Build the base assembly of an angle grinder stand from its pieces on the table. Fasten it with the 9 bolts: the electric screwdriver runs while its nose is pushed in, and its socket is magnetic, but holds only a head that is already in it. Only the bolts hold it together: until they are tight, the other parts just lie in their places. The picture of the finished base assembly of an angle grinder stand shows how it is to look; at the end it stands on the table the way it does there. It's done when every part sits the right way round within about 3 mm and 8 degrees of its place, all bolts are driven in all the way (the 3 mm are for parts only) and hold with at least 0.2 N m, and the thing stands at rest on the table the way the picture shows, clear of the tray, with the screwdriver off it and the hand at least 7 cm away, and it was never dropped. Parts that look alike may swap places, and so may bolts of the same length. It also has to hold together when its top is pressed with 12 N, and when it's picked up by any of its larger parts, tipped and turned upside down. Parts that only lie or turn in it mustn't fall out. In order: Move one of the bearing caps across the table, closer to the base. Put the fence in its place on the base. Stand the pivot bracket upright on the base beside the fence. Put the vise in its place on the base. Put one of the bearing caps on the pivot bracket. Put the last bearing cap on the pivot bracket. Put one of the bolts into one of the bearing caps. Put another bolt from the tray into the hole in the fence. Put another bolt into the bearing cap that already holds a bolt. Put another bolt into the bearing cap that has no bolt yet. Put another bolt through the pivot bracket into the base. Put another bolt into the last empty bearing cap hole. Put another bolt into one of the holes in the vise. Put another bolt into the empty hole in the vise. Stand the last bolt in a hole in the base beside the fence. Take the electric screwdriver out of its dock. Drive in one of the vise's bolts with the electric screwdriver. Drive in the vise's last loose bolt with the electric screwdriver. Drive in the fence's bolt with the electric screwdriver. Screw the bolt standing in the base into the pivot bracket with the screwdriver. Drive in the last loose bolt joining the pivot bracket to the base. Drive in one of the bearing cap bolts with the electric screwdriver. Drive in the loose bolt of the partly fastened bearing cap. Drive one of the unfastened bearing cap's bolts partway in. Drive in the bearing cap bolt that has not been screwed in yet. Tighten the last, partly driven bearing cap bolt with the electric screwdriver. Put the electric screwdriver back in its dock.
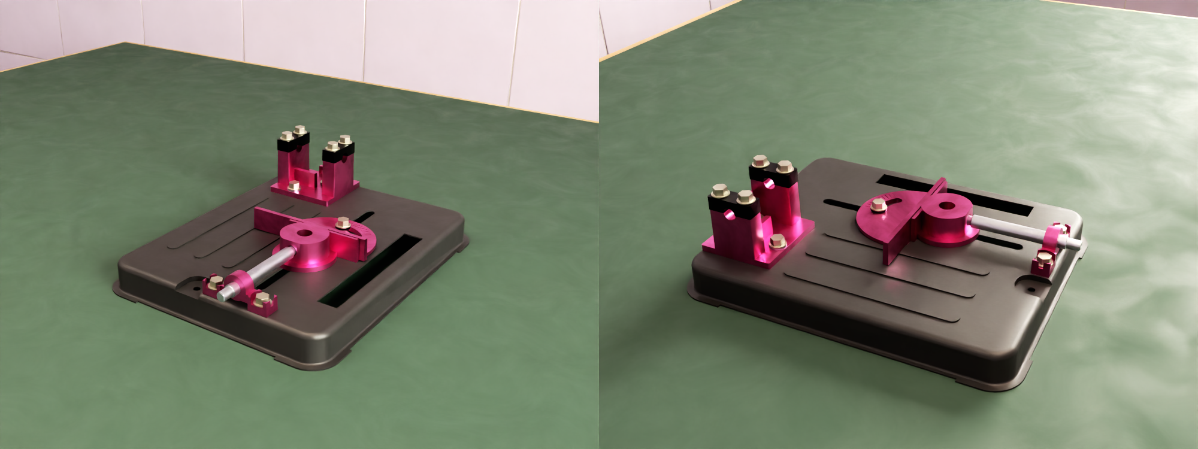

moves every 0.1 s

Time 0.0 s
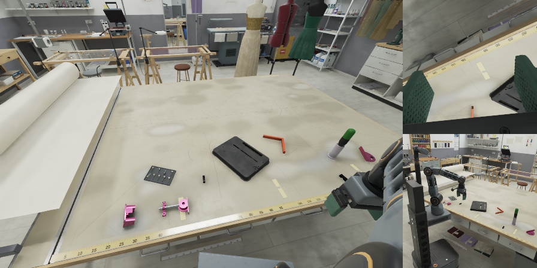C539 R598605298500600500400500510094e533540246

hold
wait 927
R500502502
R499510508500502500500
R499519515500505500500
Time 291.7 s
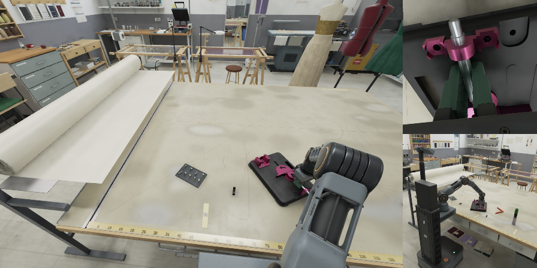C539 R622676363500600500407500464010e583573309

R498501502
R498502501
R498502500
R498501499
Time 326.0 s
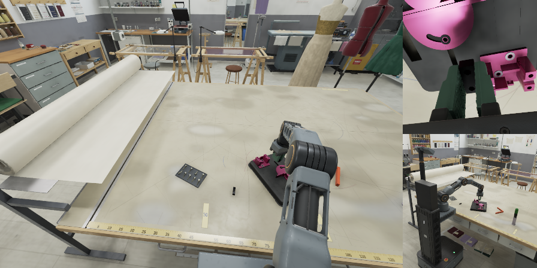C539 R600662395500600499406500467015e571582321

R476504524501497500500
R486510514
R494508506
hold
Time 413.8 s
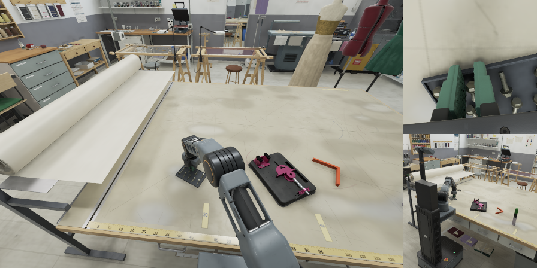C539 R489682394503600505580500440013e516590324

R516480502504503494500
R529480505506505490500
R539482506508506487500
R545485506509507485500
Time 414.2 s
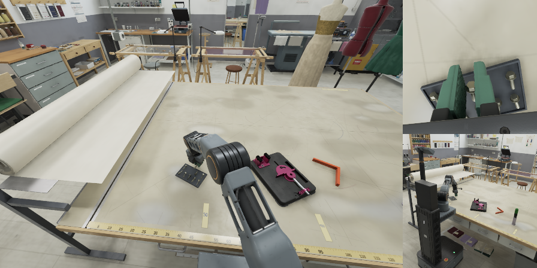C539 R498675396513598511577497436013e519582321

R546488505510507485500
R546489506510507485500
R546489506510508484500
R546488505510508484500
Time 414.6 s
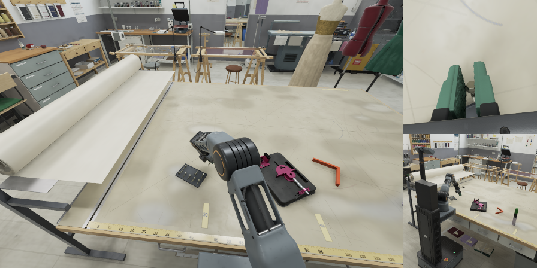C539 R519669398538590523567490427013e523577320

R546488504510507484500
R547488503510507484500
R546488504510508484500
R546488505510508485500
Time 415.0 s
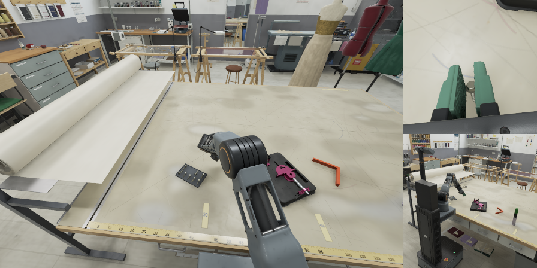C539 R538664400559575529556487418013e527575320

R545488505510507485500
R546488504510507484500
R545487505510507484500
R545486505510508484500
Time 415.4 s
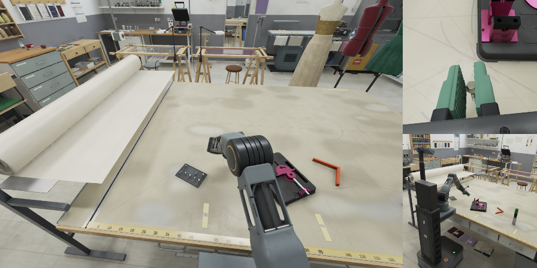C539 R557659402577556531545488412013e532577322

R545486505510508485500
R545487505510507485500
R545488505510507485500
R544490504510507485500
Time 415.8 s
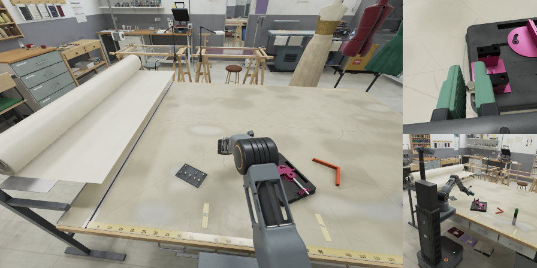C539 R576653404590534529533492406013e538581325

R544490503510507485500
R538494502508506486500
R527502501506505490500
R515508500504503494500
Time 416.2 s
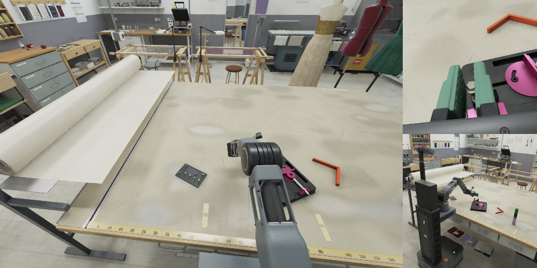C539 R592651405596513523523498403013e544589329

R506506500
hold
hold
hold
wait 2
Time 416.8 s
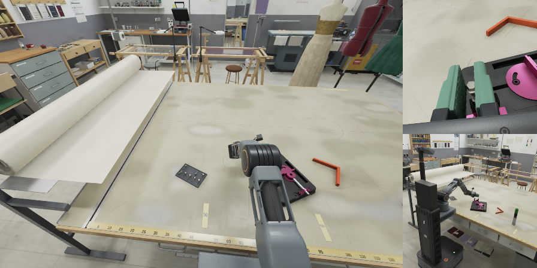C539 R593653405597511522522499403013e545591330

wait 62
R500501500499500499500
R500503500497500499500
R500504500497500499500
R500503500498500499500
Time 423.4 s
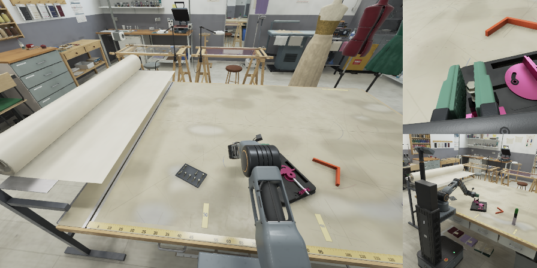C539 R593654405597511522522496403013e545592330

R500503500
R499503500
R500502499
R501501500
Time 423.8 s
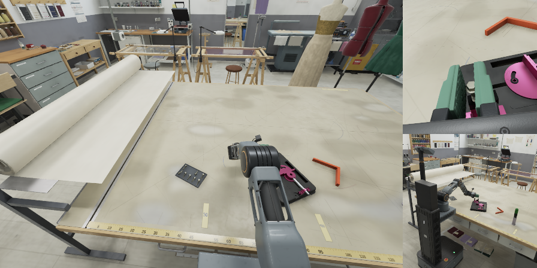C539 R593655405597510522522495403013e545593331

hold
R500502501
hold
R499502501
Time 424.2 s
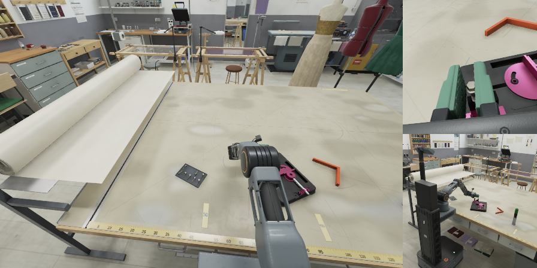C539 R593655405597510522522495403013e545594331

hold
R499502500
hold
R500499499
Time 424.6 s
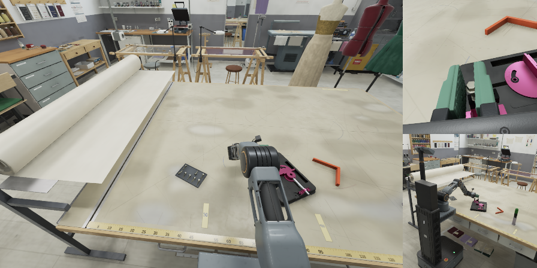C539 R593655405597510522522495403013e545594331

hold
R501500500
hold
hold
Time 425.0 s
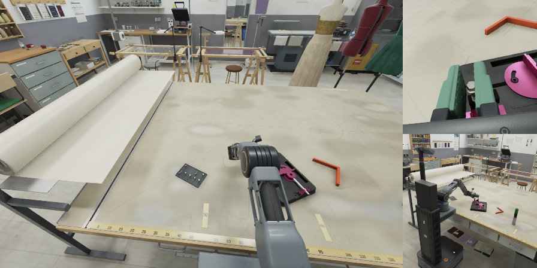C539 R593655405597510522522495403013e545594331

hold
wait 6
R500501501
R500503501
R500505501
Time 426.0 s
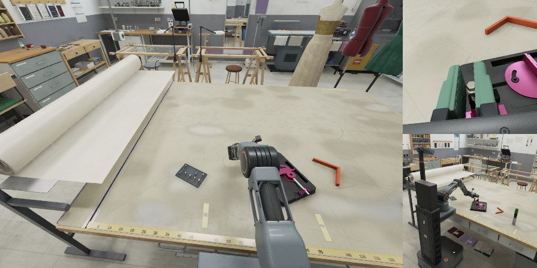C539 R593656405597510522522495403013e545594331

R500506501
R500506500
R500506500
R500505500
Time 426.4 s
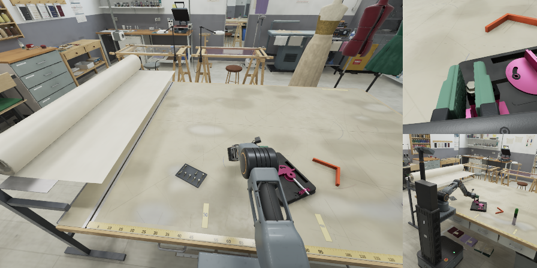C539 R593658405597510522522495403013e545596331

hold
hold
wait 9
R500500500500500500514
R500500500500500500510
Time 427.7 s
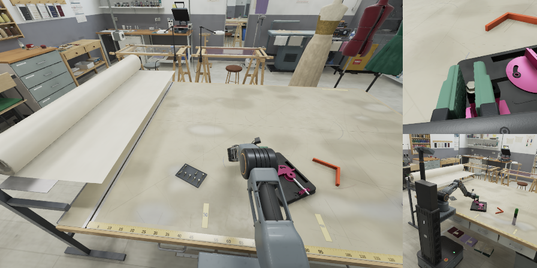C539 R593659405597510522522495403013e545597332

hold
hold
hold
hold
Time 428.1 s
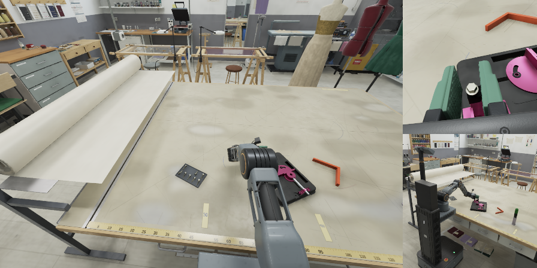C539 R593659405597510522522495403023e545597332

R499499499
R493498498
R488496497
R490497497
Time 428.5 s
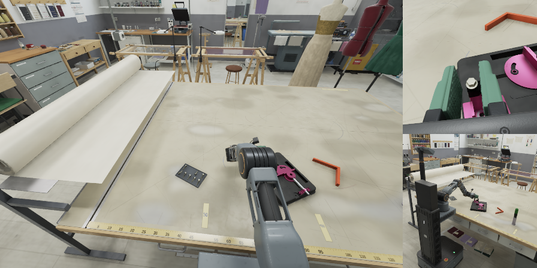C539 R590658404597510522522495403023e543596331

hold
hold
hold
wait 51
R498499499502501501496
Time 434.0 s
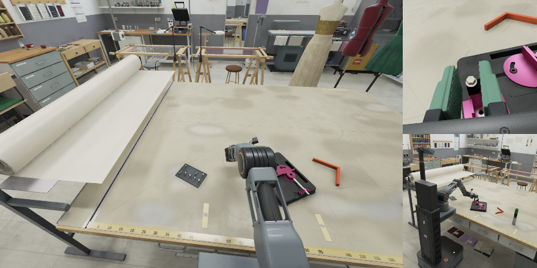C539 R590658404597510522522496403023e543595331

R494497498504503503500
R489496496507505505500
R485495494510508507500
R482495492513510509500
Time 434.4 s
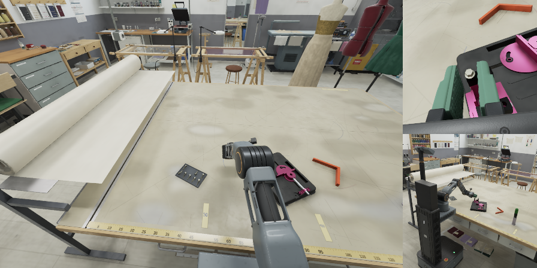C539 R585656402598516515513509401019e540594331

R481494492513510509500
R481494492513511509500
R481494493512511510500
R481495493512511510500
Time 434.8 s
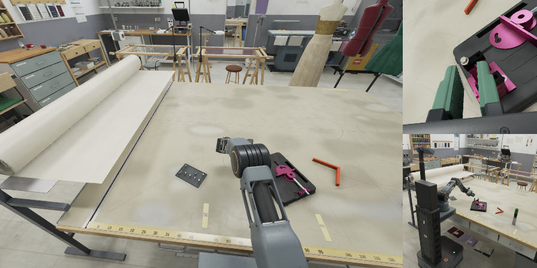C539 R577654399596526505498526403019e537591329

R481496492512511509500
R480496492512512509500
R479495492512512510500
R480495492511512510500
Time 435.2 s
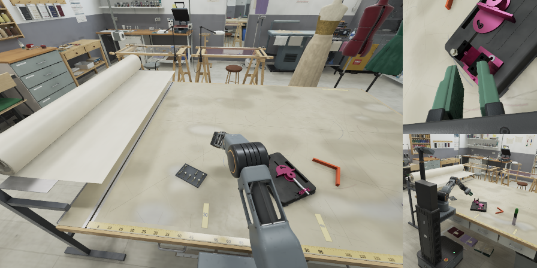C539 R569652396592539495478541411019e534588328

R480496492510513510500
R481496493510513510500
R481497493510514510500
R480498492509514509500
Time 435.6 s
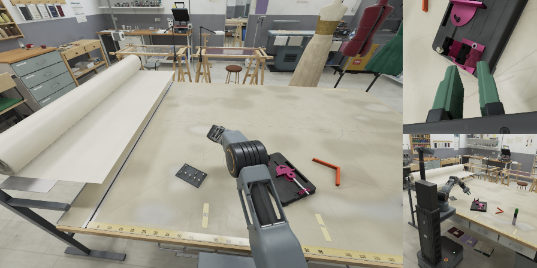C539 R560651393582554484453549426019e532585326

R479499492508514509500
R477499491508514510500
R477499492507515510500
R478501492506515510500
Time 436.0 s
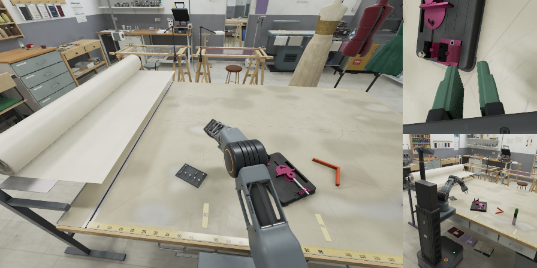C539 R550650389570567475433548444019e531584325

R478503492505515510500
R478503491504516510500
R477503491503516510500
R478505491502516510500
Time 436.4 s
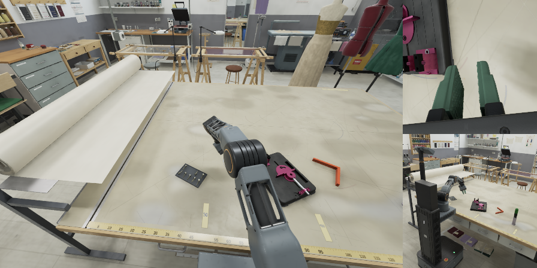C539 R542651386555576466418542461019e530583325

R476506491502517510500
R476507491500517510500
R475508492499517509500
R475508492498517509500
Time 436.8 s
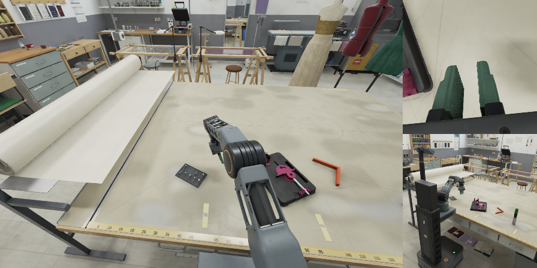C539 R530655382532583455405529486019e530585326

R475509491497517509500
R477510491495517508500
R477511491494517508500
R476511491494516508500
